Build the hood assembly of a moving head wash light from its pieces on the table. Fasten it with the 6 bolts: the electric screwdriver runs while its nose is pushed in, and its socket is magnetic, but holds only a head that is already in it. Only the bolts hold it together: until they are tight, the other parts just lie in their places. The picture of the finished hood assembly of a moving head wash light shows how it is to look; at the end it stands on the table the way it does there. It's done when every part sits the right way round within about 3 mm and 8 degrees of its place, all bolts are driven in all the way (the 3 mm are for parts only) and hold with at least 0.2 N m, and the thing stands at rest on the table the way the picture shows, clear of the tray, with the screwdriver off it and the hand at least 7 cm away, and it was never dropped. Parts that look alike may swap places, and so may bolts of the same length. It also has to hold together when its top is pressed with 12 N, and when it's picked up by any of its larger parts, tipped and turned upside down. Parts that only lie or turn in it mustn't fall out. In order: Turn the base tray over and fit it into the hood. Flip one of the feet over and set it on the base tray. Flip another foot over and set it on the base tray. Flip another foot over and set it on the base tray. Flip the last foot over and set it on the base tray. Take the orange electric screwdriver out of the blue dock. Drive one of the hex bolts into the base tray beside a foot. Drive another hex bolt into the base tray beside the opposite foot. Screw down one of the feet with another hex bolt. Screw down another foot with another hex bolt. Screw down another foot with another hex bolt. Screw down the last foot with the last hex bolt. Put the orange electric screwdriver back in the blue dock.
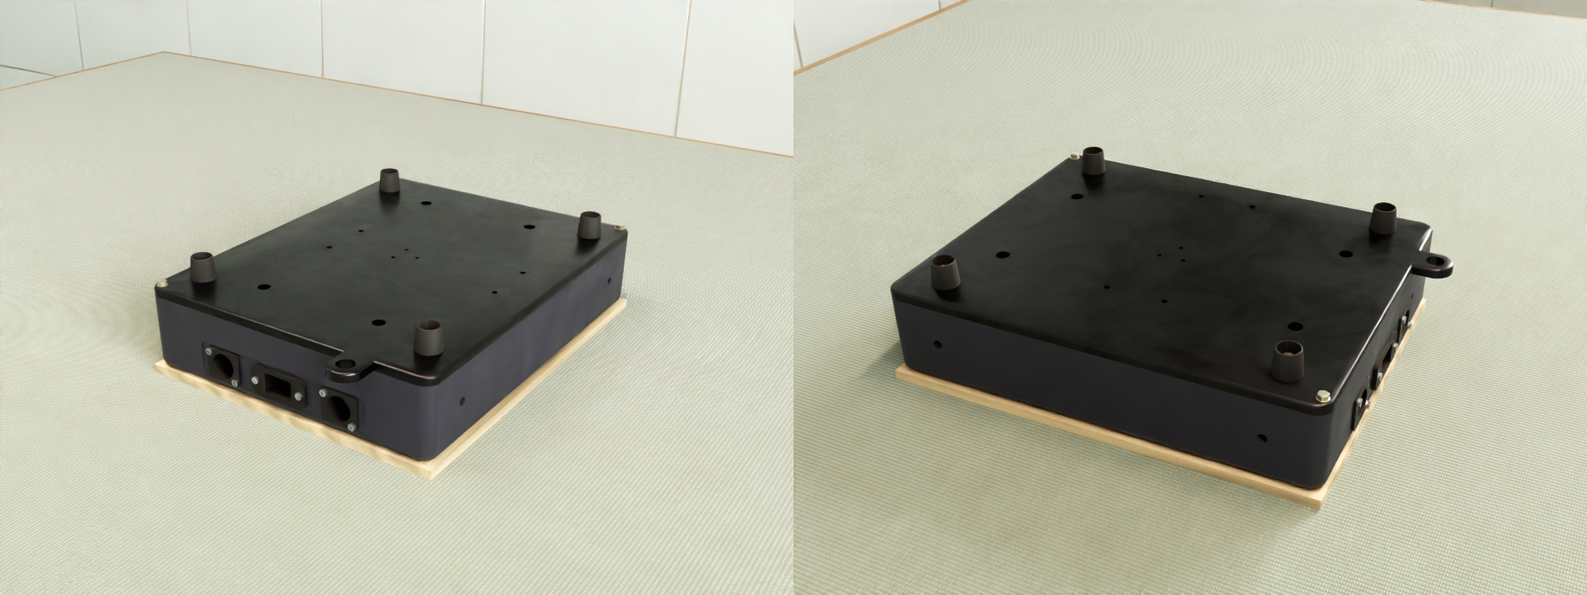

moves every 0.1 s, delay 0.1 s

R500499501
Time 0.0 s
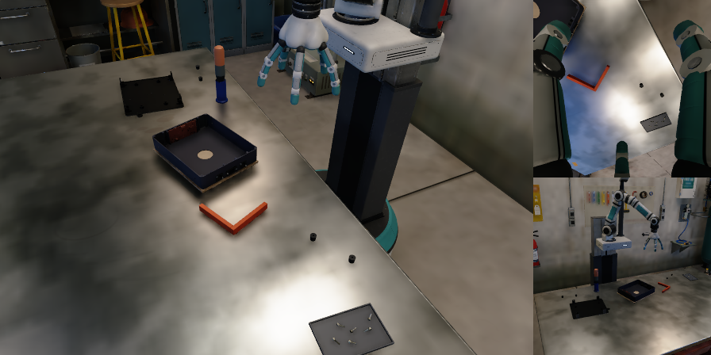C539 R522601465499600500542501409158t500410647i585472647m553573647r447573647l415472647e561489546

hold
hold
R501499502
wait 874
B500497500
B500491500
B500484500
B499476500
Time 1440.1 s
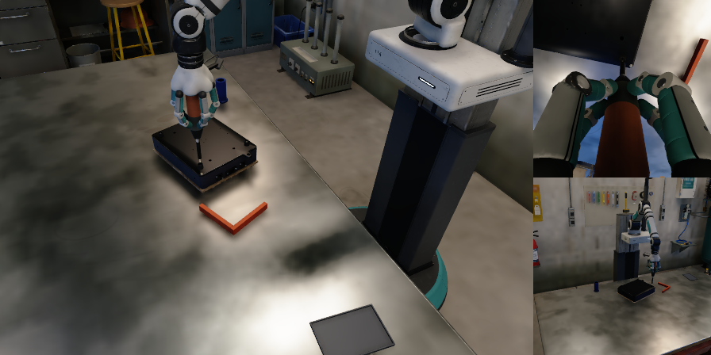C539 R458632471498600499500499400030t500478646i522493645m514519646r486519646l478493646e539509489

R501503502t497522487
R501502502t497522487
R501502501t497522487
R501501501t497522487
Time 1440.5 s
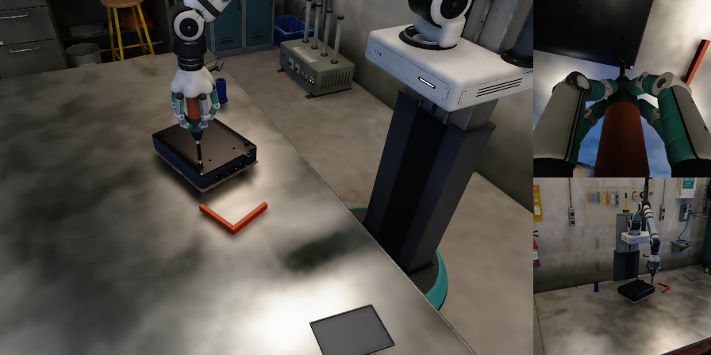C539 R457634471498600499500499400030t500478646i522493645m514519646r486519646l478493646e539509489

R501502501t497522487
R500501501t497522487
R500501501t497522487
R501500501t497522487
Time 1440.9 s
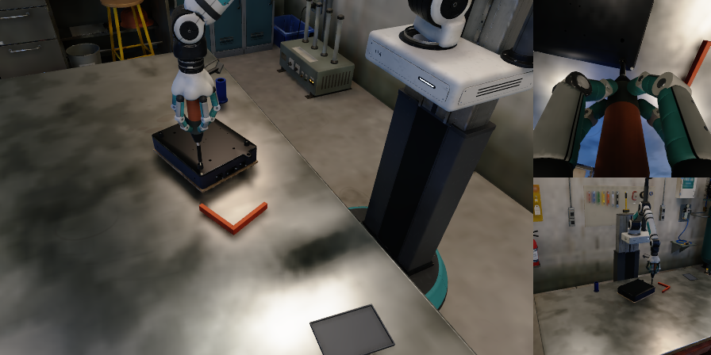C539 R457635471498600499500499400030t500478646i522493645m514519646r486519646l478493646e538510489

R501500501t497522487
Rt497522487
Rt497522487
Rt497522487
Rt497522487
Rt497522487
Rt497522487
Rt497522487
Rt497522487
Rt497522487l531512478
Rt497522487
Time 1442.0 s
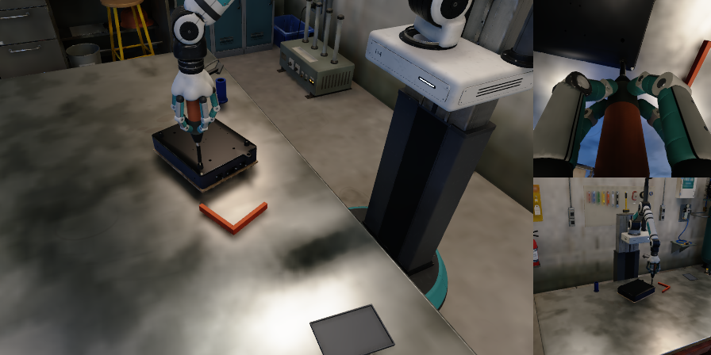C539 R457636471498600499500499400030t500478646i522493645m514519646r486519646l478493646e538511489

Rt497522487
Rt497522487
Rt497522487
Rt497522487
Rt497522487
Rt497522487
Rt497522487
Rt497522487
Rt497522487
Rt497522487
Rt497522487
Rt497522487
Rt497522487
Rt497522487
Rt497522487
Rt497522487
Rt497522487
Rt497522487
Rt497522487
Rt497522487
Rt497522487l531513478
Rt497522487
Rt497522487
Rt497522487
Rt497522487
Rt497522487
Rt497522487
Rt497522487
Rt497522487
Rt497522487
Rt497522487
Rt497522487
Rt497522487
R501499500500504500500t497522487
R502499499500517500500t497522487
R502499498500532500500t497522487
R501499498500543500500t497522487
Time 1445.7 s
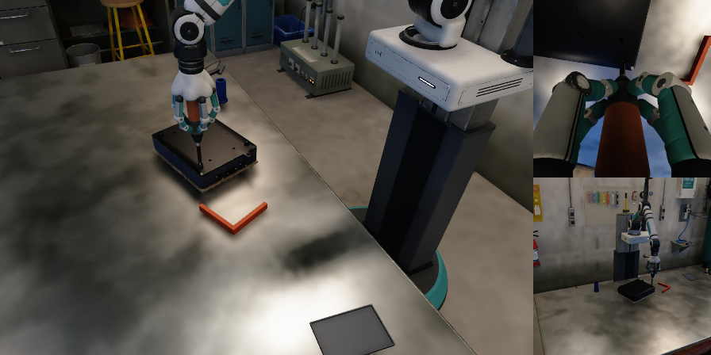C539 R458636471498600500483499401030t500478646i522493645m514519646r486519646l478493646e538510489

R501499499500549500500t497522487r516470478
R501499500500551500500t497522487
R501499500499543500500t497522487
R501499501499508500500t497522487
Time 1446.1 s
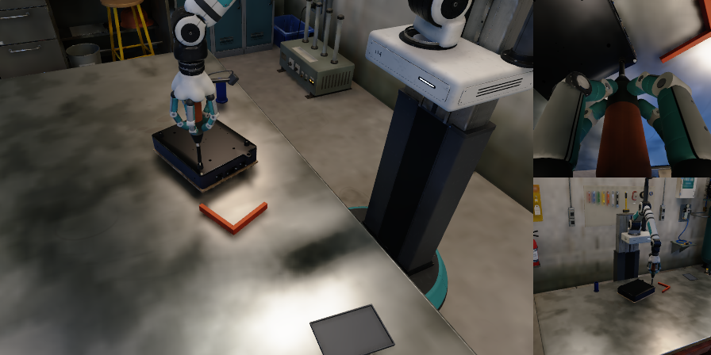C539 R458636471497600502424499436030t500478646i522493645m514519646r486519646l478493646e538511488

R501498501500472500500t497522487
R501497501500455500500t497522486
R500497501500452500500t497522486
R500498502500453500500t497522487r517470478
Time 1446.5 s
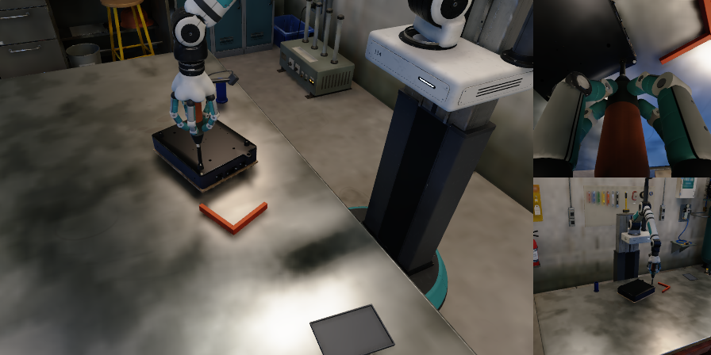C539 R458636470498600500453499412030t500478646i522493645m514519646r486519646l478493646e538511489

R500499502499457500500t497522487
R500499502499474500500t497522487
Rt497522487
Rt497522487
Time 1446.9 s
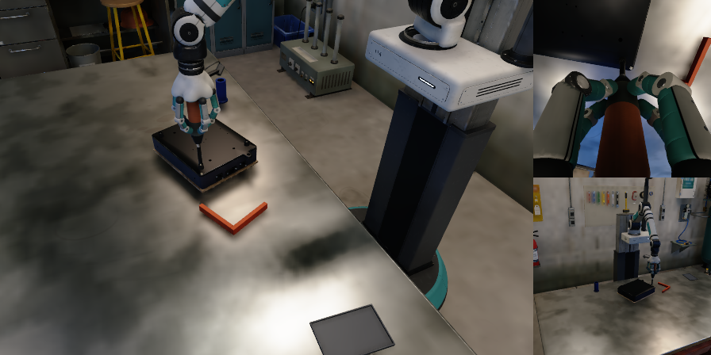C539 R458636471498600499499499400030t500478646i522493645m514519646r486519646l478493646e537511489

Rt497522487
Rt497522487
Rt497522487
R501498500t497522487
R501499500t497522487
R501500500t497522487
R501500500t497522487
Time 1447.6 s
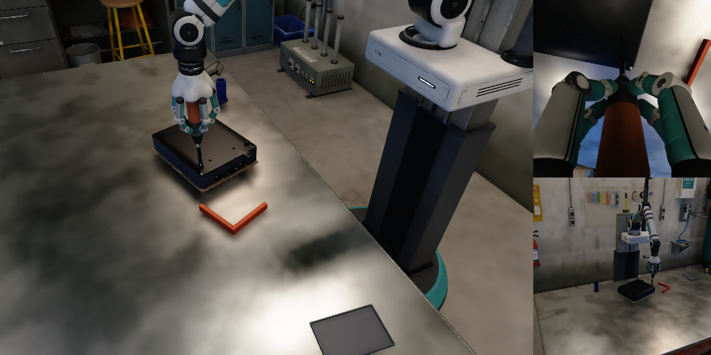C539 R458637471498600499500499400030t500478646i522493645m514519646r486519646l478493646e537511489

R501500501t497522487
R501500501t497522487
R501501501500499500500t497522487
Rt497522487
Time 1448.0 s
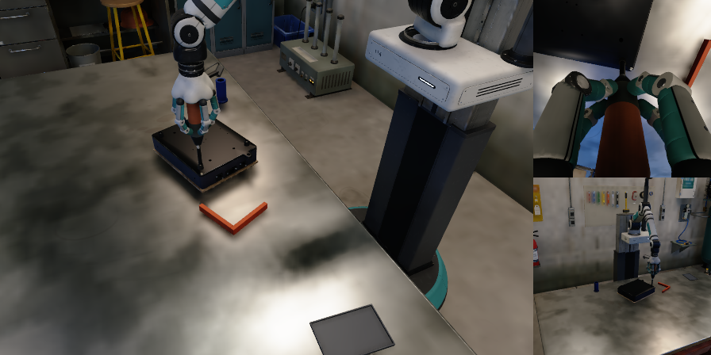C539 R458637471498600499500499400030t500478646i522493645m514519646r486519646l478493646e537511489

Rt497522487
Rt497522487
Rt497522487
Rt497522487
Rt497522487
Rt497522488
Rt497522488
Rt497522487
Rt497522487r517470477
Rt497522487
Rt497522487
Rt497522487
Rt497522487
Rt497522487
Rt497522487
Rt497522487
Rt497522487
Rt497522487
Rt497522487
Rt497522487
Rt497522487
Rt497522487
Rt497522487
Rt497522487
R500499500t497522487
R499499500t497522487
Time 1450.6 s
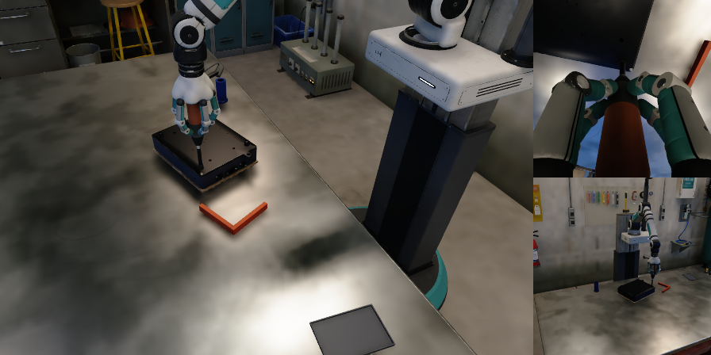C539 R457638471498600499500499400030t500478646i522493645m514519646r486519646l478493646e537512489

R498499500t497522487l531512478
R498499501t497522487
R498499501t497522487
Rt497522487
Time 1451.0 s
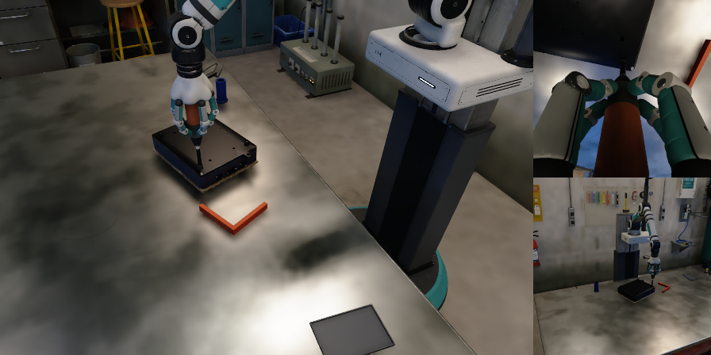C539 R456638471498600499500499400030t500478646i522493645m514519646r486519646l478493646e536513489

R499499501t497522487l531513478
R499499501t497522487
Rt497522487
R501499500t497522487
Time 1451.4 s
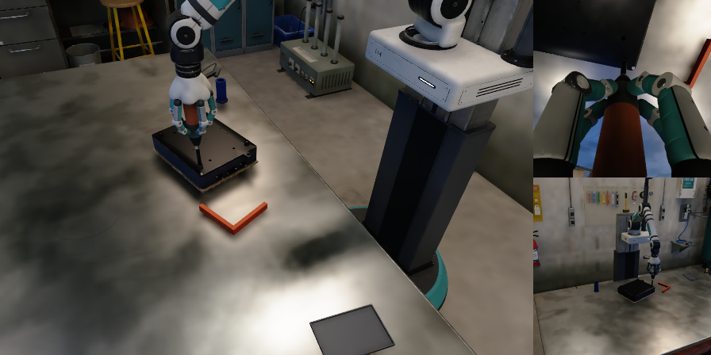C539 R456638471499600499500499400030t500478646i522493645m514519646r486519646l478493646e536513489

R503498500t497522487
R504498501t497522487
R504498501t497522487
Rt497522487
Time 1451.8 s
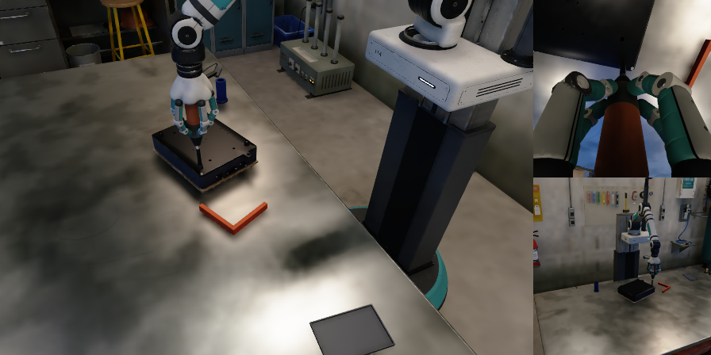C539 R457638471498600499500499400030t500478646i522493645m514519646r486519646l478493646e536512489

Rt497522487
Rt497522487
Rt497522487
Rt497522487
Rt497522487
Rt497522487
Rt497522487
Rt497522487
Rt497522487
Rt497522487
Rt497522487
Rt497522487
Rt497522487
Rt497522487
Rt497522487
Rt497522487
Rt497522487
Rt497522487
Rt497522487
Rt497522487
Rt497522487
Rt497522487
Rt497522487
R501499501t497522487
R501501501t497522487
R501503500t497522487
R501503500t497522487
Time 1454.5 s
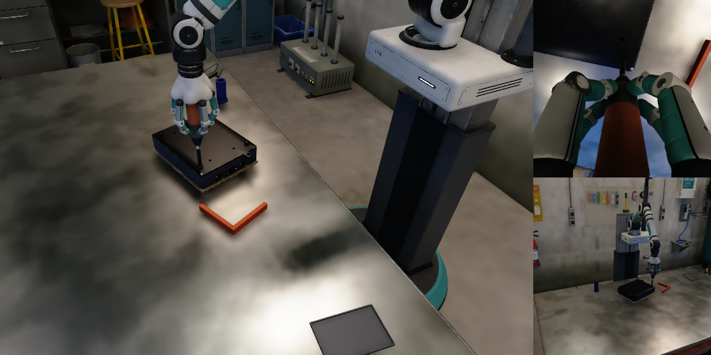C539 R457638471498600499500499400030t500478646i522493645m514519646r486519646l478493646e536512489

Rt497522487
R501503501t497522487
Rt497522487
Rt497522487
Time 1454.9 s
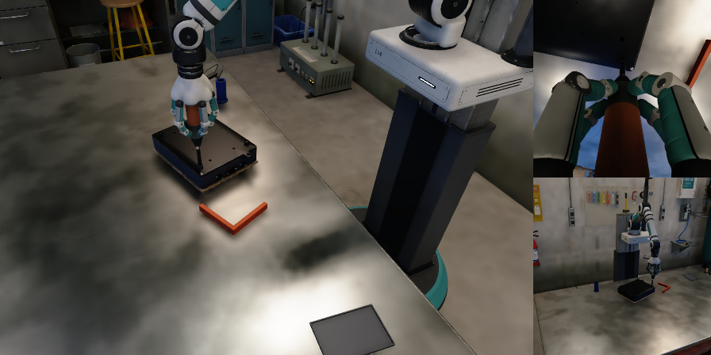C539 R457638470498600499500499400030t500478646i522493645m514519646r486519646l478493646e536513489

R502503501t497522487
Rt497522487r516470477
Rt497522487
R501503501t497522487
